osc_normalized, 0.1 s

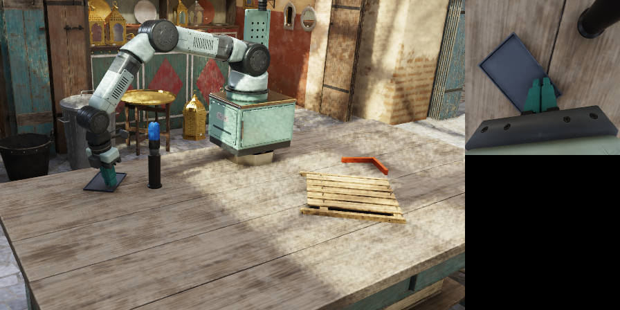R 23 -563 22, -11 24 -97, 92 40 0, 6. Camera 1391 -1048 645, -77 54 -35, 56 83 4

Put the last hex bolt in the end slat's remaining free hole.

[-0.005, -0.002, 0.012, 0.001, 0.000, 0.106, 0.96]
